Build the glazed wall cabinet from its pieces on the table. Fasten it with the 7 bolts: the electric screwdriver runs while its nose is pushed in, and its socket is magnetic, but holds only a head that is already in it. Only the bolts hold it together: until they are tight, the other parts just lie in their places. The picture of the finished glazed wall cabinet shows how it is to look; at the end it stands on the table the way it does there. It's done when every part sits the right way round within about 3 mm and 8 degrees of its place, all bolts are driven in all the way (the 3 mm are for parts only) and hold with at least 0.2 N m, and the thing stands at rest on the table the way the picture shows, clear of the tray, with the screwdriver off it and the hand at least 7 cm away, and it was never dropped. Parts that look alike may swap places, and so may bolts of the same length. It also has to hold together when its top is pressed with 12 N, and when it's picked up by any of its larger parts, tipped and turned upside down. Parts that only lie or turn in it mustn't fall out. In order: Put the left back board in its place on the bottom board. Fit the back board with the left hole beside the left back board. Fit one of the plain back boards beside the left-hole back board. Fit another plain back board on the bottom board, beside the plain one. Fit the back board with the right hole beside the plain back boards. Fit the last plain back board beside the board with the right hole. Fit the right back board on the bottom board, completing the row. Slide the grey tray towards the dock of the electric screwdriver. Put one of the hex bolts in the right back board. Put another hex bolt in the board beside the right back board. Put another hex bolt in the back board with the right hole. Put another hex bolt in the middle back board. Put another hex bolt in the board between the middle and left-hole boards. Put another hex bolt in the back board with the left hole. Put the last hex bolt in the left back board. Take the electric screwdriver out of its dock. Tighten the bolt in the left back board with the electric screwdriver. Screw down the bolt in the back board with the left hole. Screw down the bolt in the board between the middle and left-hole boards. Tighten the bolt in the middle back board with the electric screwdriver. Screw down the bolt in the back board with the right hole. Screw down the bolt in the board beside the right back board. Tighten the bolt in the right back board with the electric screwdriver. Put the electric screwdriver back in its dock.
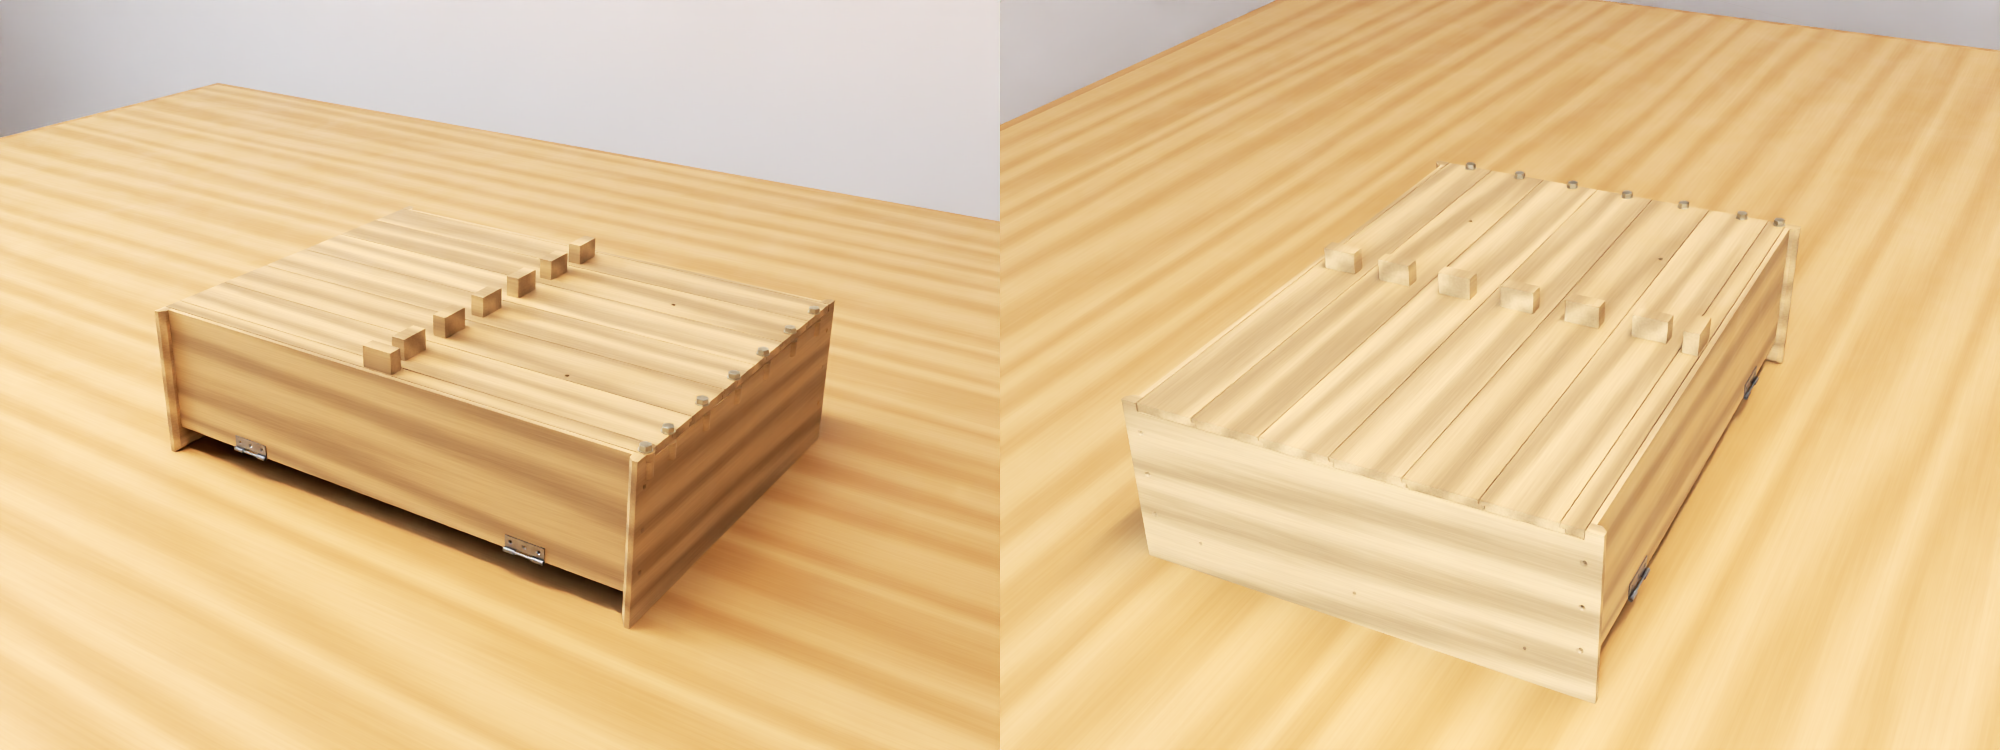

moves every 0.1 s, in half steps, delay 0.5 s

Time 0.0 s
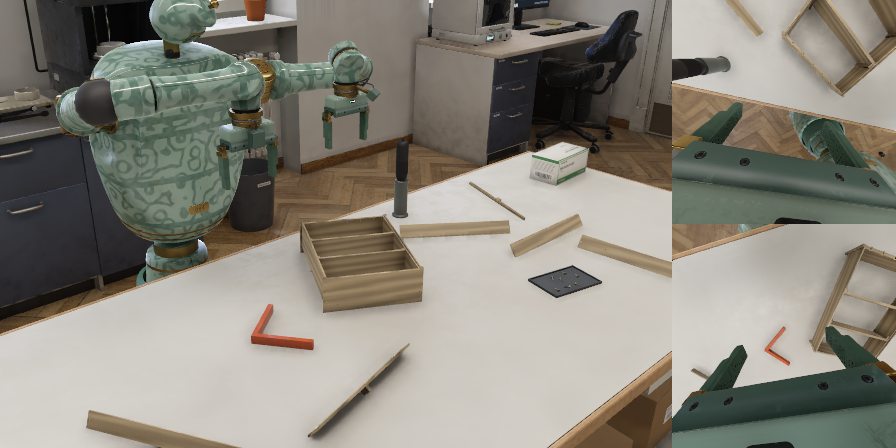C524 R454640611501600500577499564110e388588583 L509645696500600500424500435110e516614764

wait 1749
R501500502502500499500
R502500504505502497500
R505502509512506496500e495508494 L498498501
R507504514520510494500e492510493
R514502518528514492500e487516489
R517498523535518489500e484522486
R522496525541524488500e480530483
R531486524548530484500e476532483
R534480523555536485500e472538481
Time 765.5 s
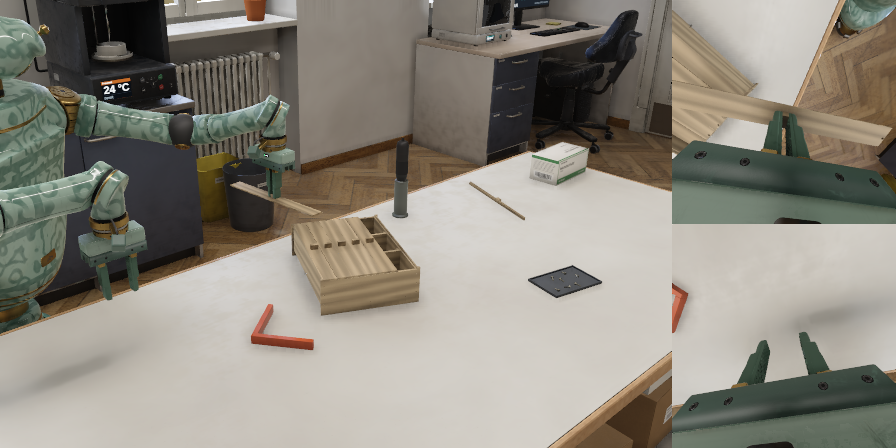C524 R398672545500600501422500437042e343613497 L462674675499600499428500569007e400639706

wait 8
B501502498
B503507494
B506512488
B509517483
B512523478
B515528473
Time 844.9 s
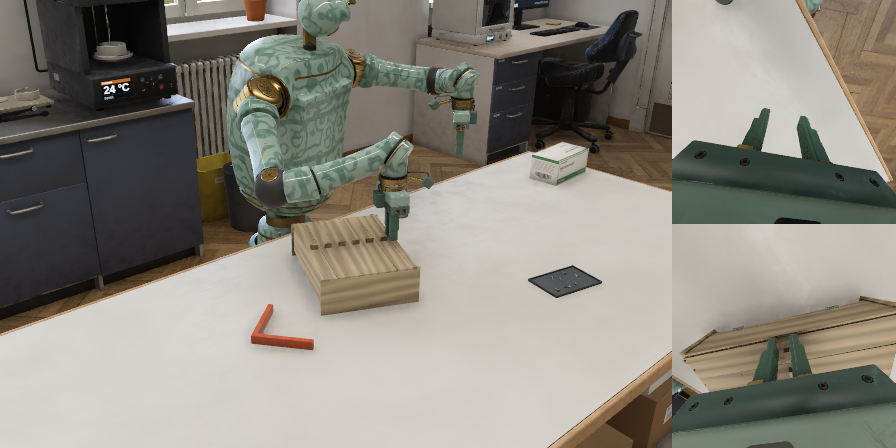C524 R535688639499600499525500403017e466651630 L595672758500600500517500599039e585634828

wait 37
R498502501
R498500501
R498496501
R498494501
R497492499
R497492499
hold
hold
hold
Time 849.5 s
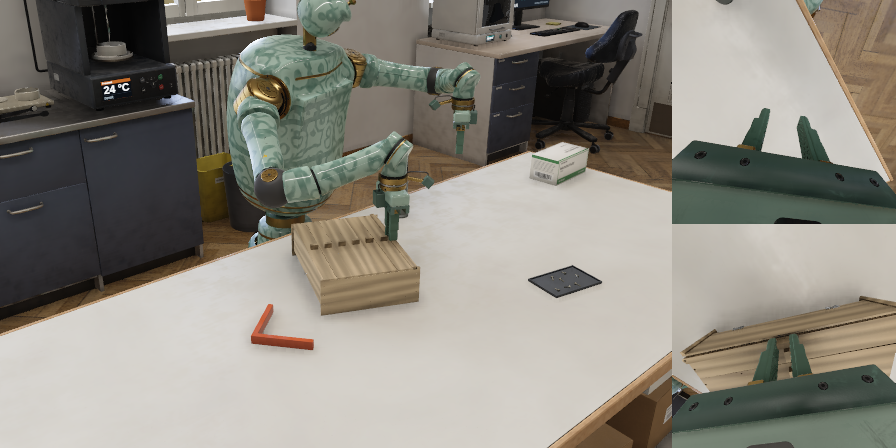C524 R535687639499600499525499403017e466650630 L596672758500600500517500599039e585634828

hold
hold
R498498501
hold
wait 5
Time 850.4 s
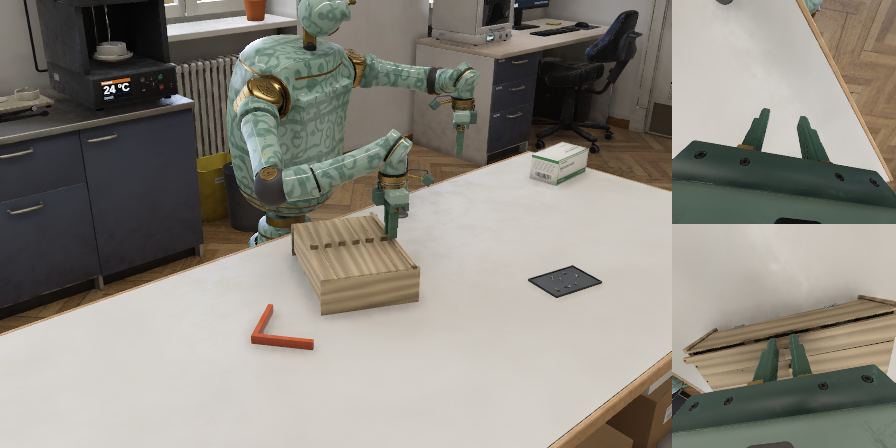C524 R535686639499600499525499403017e465649629 L596672758500600500517500599039e585634828

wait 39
R500500500
R500502500
R502504499498500501500
R503504501
R503504501
hold
R501500502
hold
R501500502
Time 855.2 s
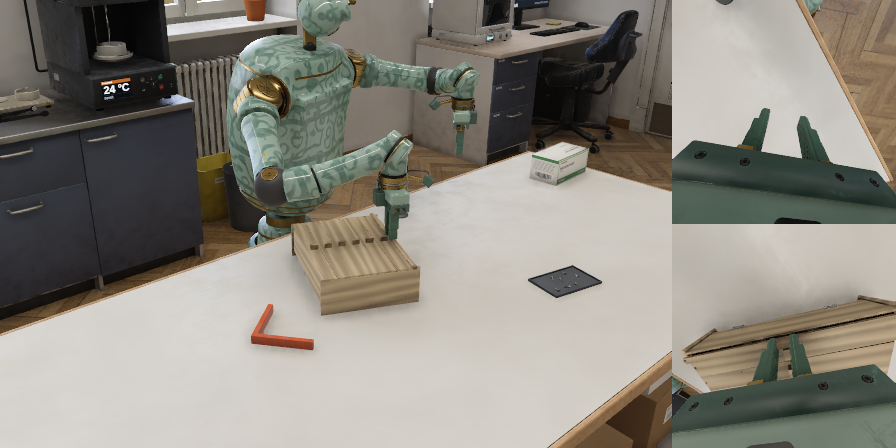C524 R535687638499600499525499403017e466650629 L596672758500600500517500599039e585634828

R501502502
hold
R498502501
R498502501
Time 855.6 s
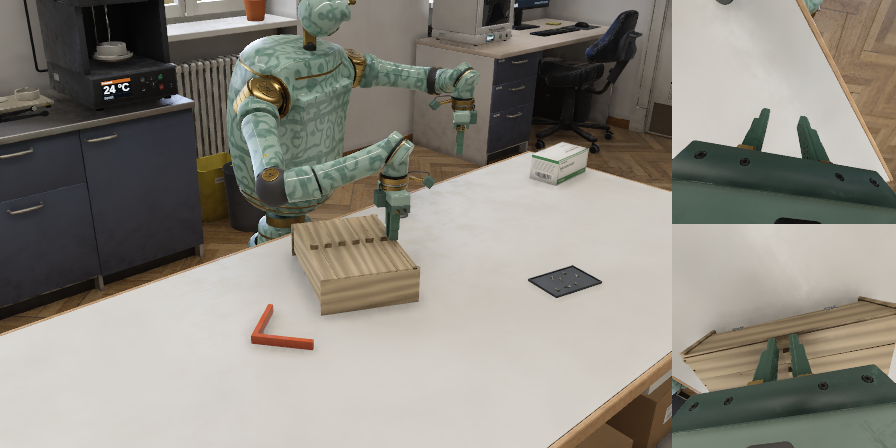C524 R535687639499600499525499403017e466650630 L596672758500600500517500599039e585634828

hold
R500500500
R500500500
hold
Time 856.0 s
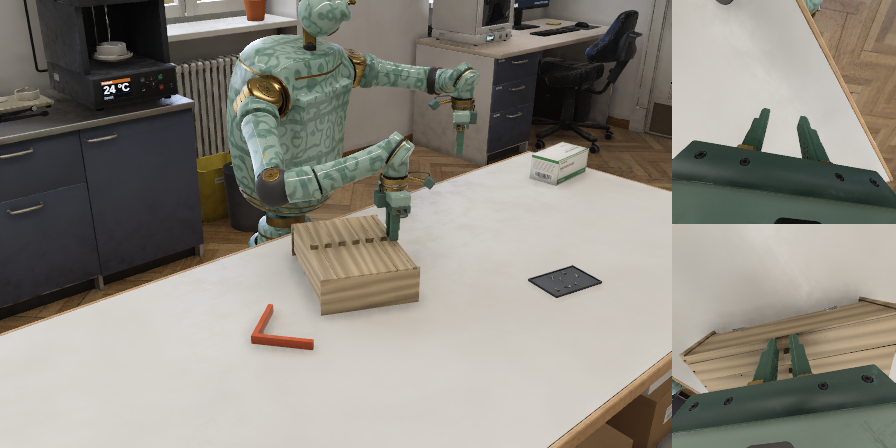C524 R536688639499600498525499403017e466650630 L596672758500600500517500599039e585634828

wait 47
R500498500
R500498500500500500515
hold
hold
hold
hold
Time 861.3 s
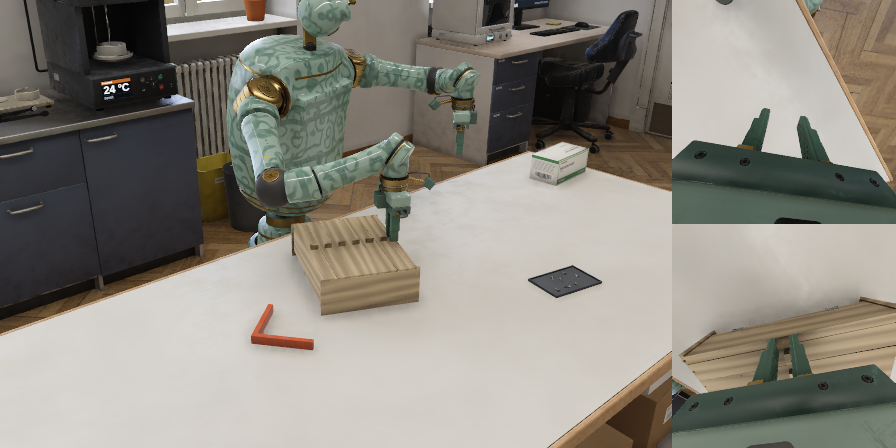C524 R536688639499600499525499403017e466651630 L596672758500600500517500599039e585634828

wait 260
R498496501 L500500500500500500497
R498484501 L500500500500500500507
R500470500500502500500 L498498501500500500497
R499454503500508500500 L498498501
R495444507500518500500 L500500500500500500497
R492454515500536500500 L500500500
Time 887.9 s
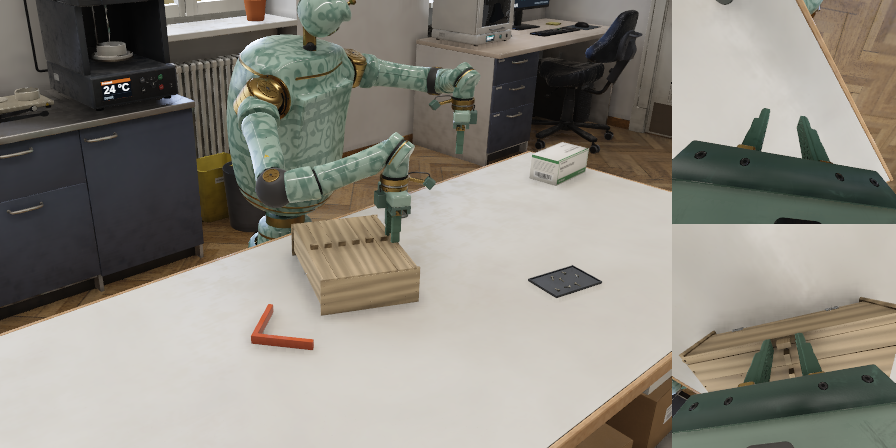C524 R536688639499600499525499403032e466651630 L596672758500600500517500599039e585634828

R491472525500550500500 L498498501500500500496
R491482530500558500500
R492484531502560499500 L498498501500500500497
R492484529502556499500
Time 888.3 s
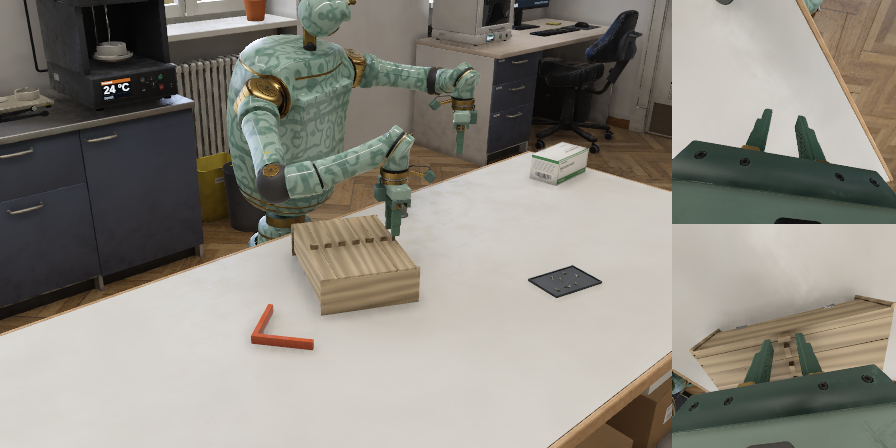C524 R535681639499600499521499402032e467644627 L596672758500600500517500599031e585634828

R492488524500548500500 L500500500500500500497
R495490521500538500500
R497494515500528500500
R497496508500514500500
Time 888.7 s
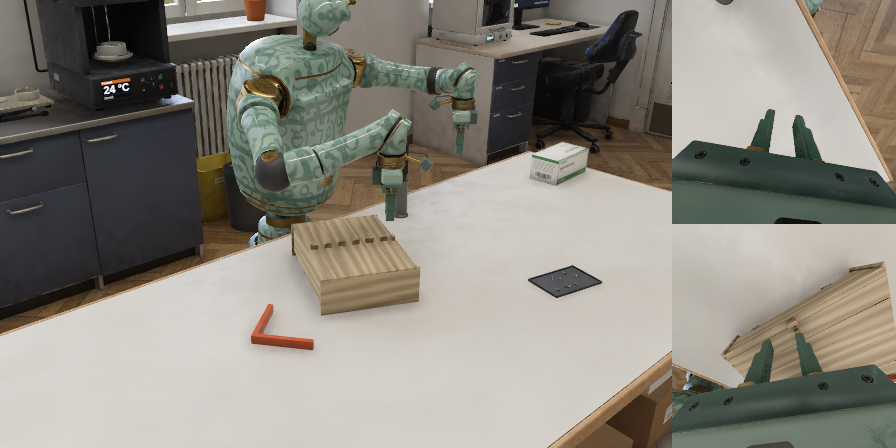C524 R534675644498600499490499401032e467638625 L596672758500600500517500599027e585634828

hold
hold
hold
hold
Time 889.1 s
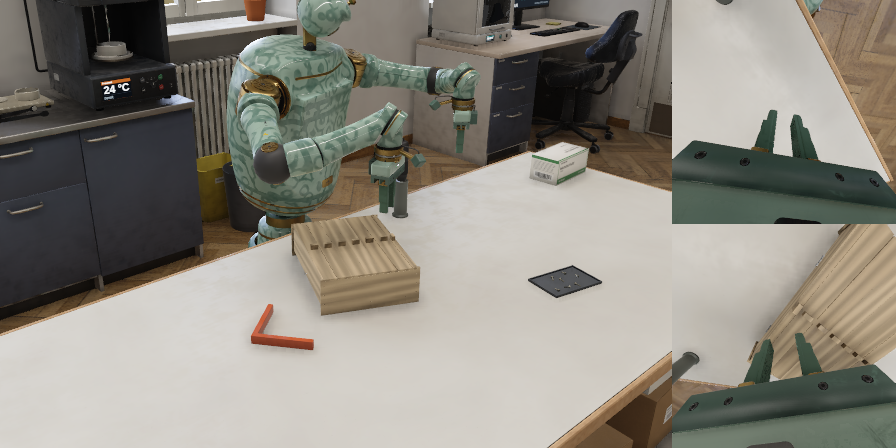C524 R533672649499600500453499412032e467633624 L596672758500600500517500599021e585634828

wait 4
B500502495
B499505487
B499508477
B498512468
B498515459
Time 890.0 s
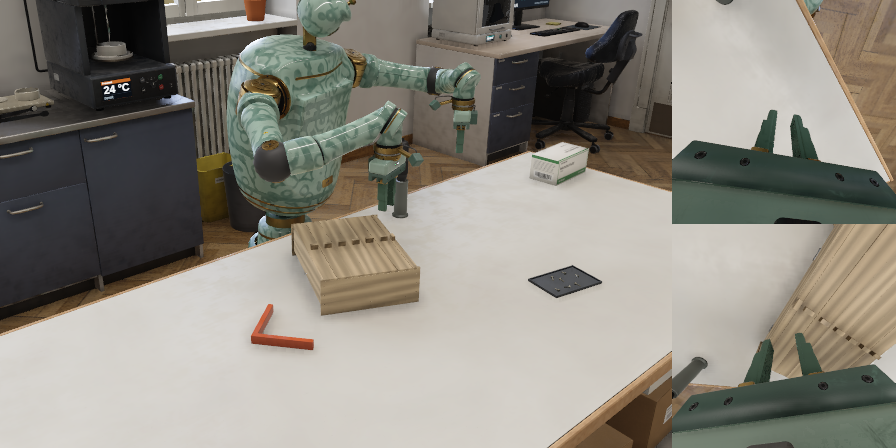C524 R533672650499600500450499414032e467633624 L596672758500600500517500599021e585634828

B498518451
B497521444
B497524437
B497526430
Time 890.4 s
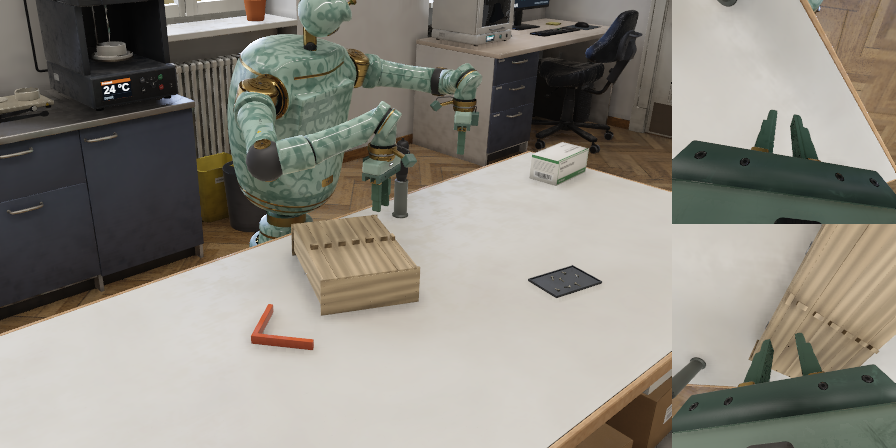C524 R527672649499600500444499417032e459633627 L596672753500600500523500597021e590634823

B497527425
B497529422
B497530420
B497530418
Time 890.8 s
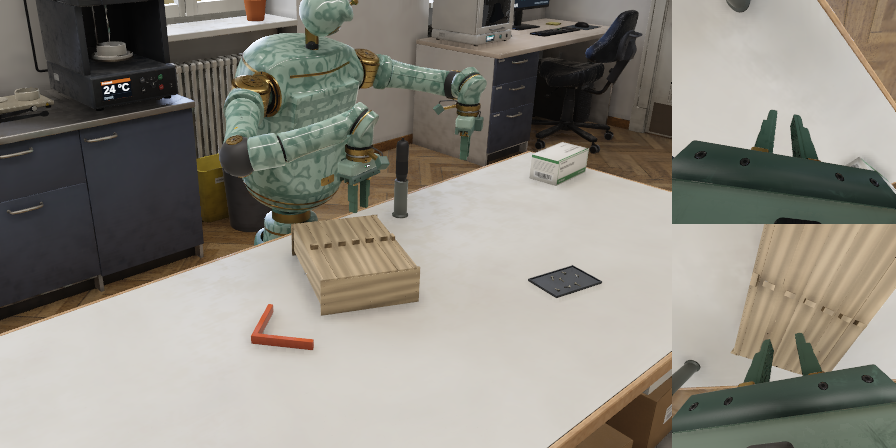C524 R511672648499600500432499427032e441633638 L596672739500600500538500592021e602634809

B497530417
B497531417
B497530420
B497528423
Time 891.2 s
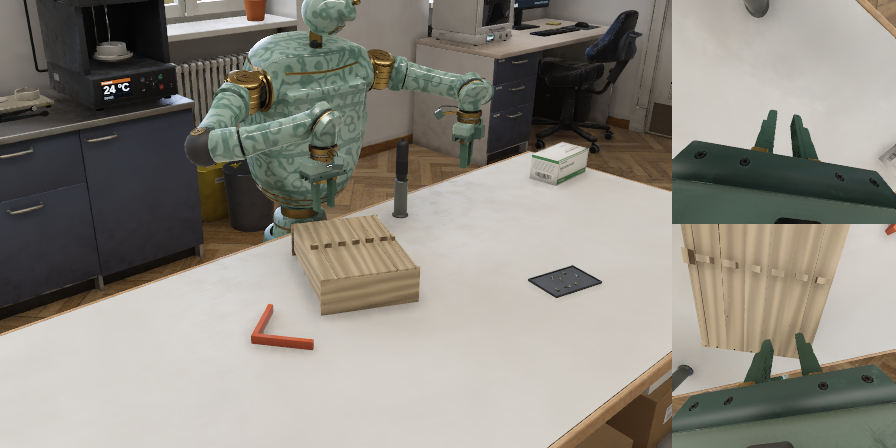C524 R488672651499600500417499445032e418633657 L593672720500600500559500581021e614634787

B497527427
B497525433
B497523439
B497520445
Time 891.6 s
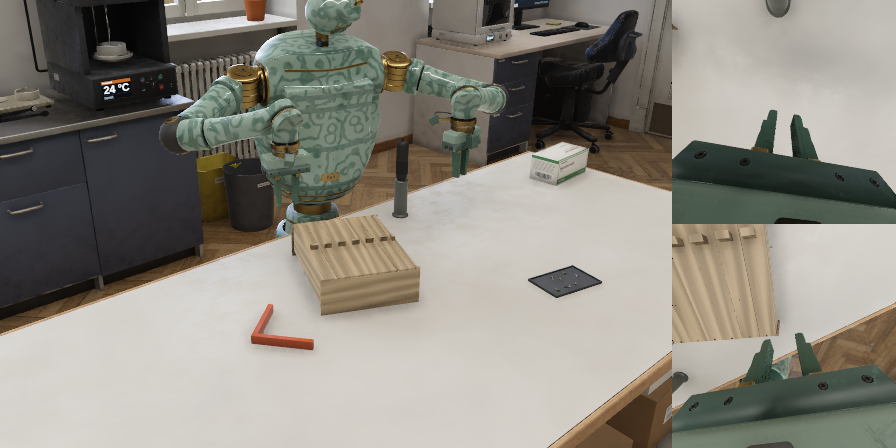C524 R469672658499600501407499464032e403633676 L586672703500600500575500567021e620634767

B498517453
B498514462
B498511471
B499508480
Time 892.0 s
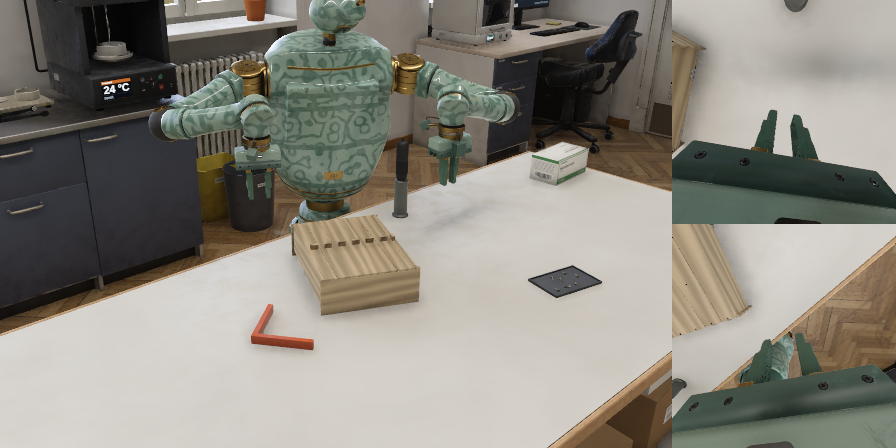C524 R451672669499600501401499484032e391633701 L575672689500600500587500550021e622634743

B500504489
hold
hold
hold
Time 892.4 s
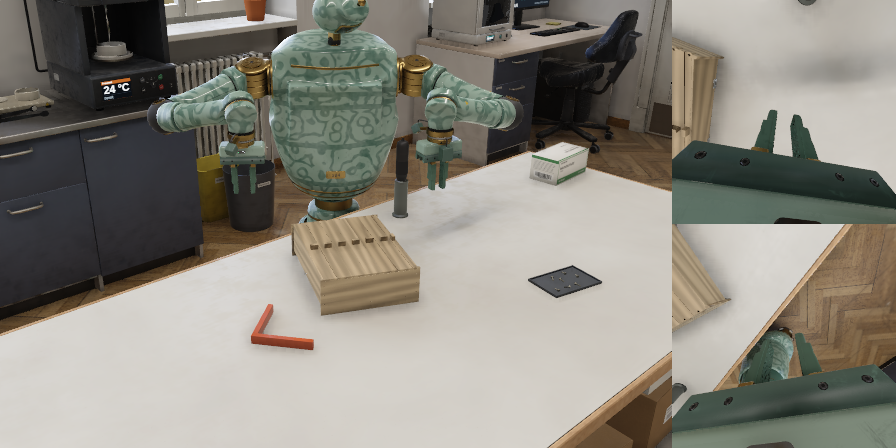C524 R441672678499600501400499498032e385633721 L567672681500600500593500537021e621634725

hold
hold
hold
hold
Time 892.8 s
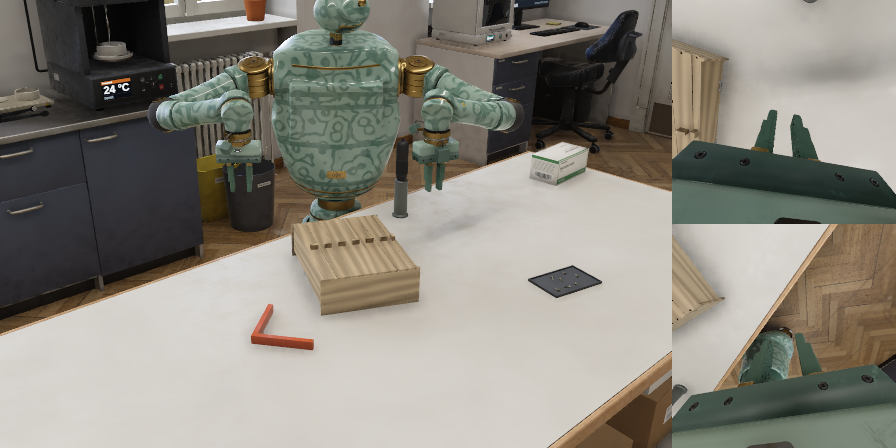C524 R440672679499600501400499500032e385633723 L565672679500600500594500535021e620634723

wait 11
L507500496
L521502489496500497500
L539506480491498496500
L558512469488498495500
L574514461486496494500
